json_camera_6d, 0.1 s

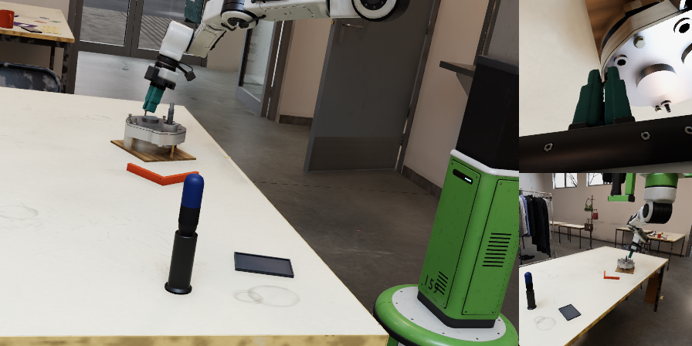R -324 -193 2128, -37 93 7, 65 31 -70, 8. Base. Camera 553, 17 -95 -27
{"arm": {"position": [-0.324, -0.193, 2.128], "rotation": [0.666, 0.218, 0.713, 0.646, 0.310, -0.698], "gripper": 0.008}, "base": [0.000, 0.000, 0.000]}

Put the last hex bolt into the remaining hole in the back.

{"arm": {"position": [-0.324, -0.192, 2.127], "rotation": [0.666, 0.217, 0.714, 0.645, 0.312, -0.697], "gripper": 0.000}, "base": [0.000, 0.000, 0.000]}
